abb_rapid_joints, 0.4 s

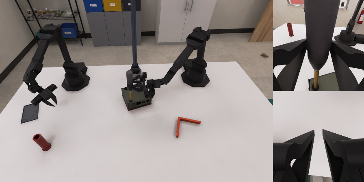R joints -16 -3 120 20 66 -77, 371 -492 99, 6 31 -95, -80 58 14, 14. L joints 47 19 102 113 48 53, 338 -33 216, -1 -100 -10, -100 1 1, 35. Camera 974 6 810, -70 0 -71, 2 100 -2
T_ROB_R: MoveAbsJ [-15.6,-2.9,120.3,19.8,65.6,-77.4], vmax, fine, tool0;
T_ROB_R: g_MoveTo 13.7;
T_ROB_L: MoveAbsJ [47.1,19.1,102.2,113.3,48.1,52.5], vmax, fine, tool0;
T_ROB_L: g_MoveTo 34.5;

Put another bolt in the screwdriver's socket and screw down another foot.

T_ROB_R: MoveAbsJ [-24.9,2.1,116.1,9.3,63.0,-109.8], vmax, fine, tool0;
T_ROB_L: g_MoveTo 24.5;
